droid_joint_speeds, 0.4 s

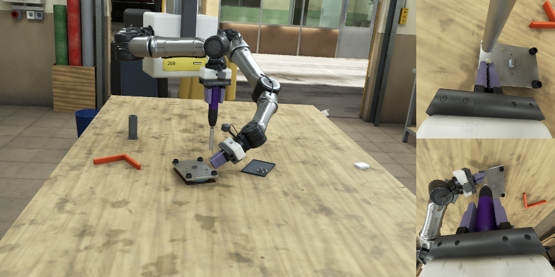R joints 93 19 -86 70 -89 95 -127, 631 -95 308, 0 1 -100, -4 -100 -1, 32. L joints 64 8 -85 48 -51 49 -82, 623 -73 76, -4 -84 -54, -100 4 1, 3. Torso joints 334. Base. Camera 1943 -690 633, -87 39 -31, 39 92 6

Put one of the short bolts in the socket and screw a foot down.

[-0.05, 0.02, -0.02, 0.08, -0.03, -0.05, 0.05, 1.00, 0.00, 0.00, 0.00, 0.00, 0.00, 0.00, 0.00, 1.00, 0.000, 0.000, 0.000, 0.000]
